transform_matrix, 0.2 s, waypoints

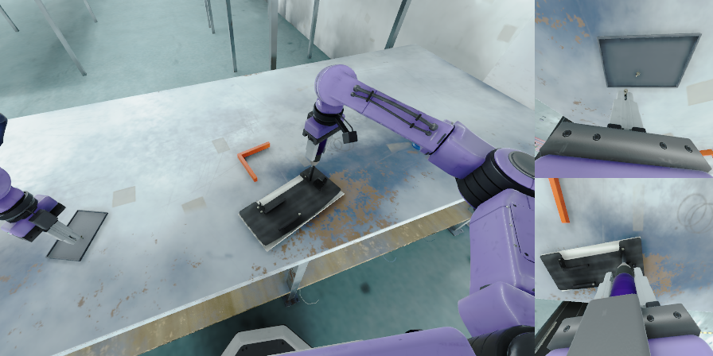R 576 -212 154, 5 1 -100, 50 -86 1, 37. L 447 458 59, -12 -25 -96, 90 -43 0, 2. Base. Camera 124 -9 633, 61 -8 -78, -14 -99 0
right matrix: 0.862 0.504 0.047 0.576 0.504 -0.864 0.011 -0.212 0.046 0.015 -0.999 0.154; gripper: 0.037
left matrix: 0.411 0.904 -0.120 0.447 0.869 -0.428 -0.247 0.458 -0.275 -0.003 -0.961 0.059; gripper: 0.002
base: 0.000 0.000 0.000

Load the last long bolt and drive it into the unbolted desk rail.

right matrix: 0.854 0.502 0.137 0.562 0.502 -0.864 0.033 -0.217 0.135 0.041 -0.990 0.153; gripper: 0.001
left matrix: 0.129 0.984 -0.121 0.446 0.911 -0.165 -0.378 0.426 -0.392 -0.061 -0.918 0.069; gripper: 0.005
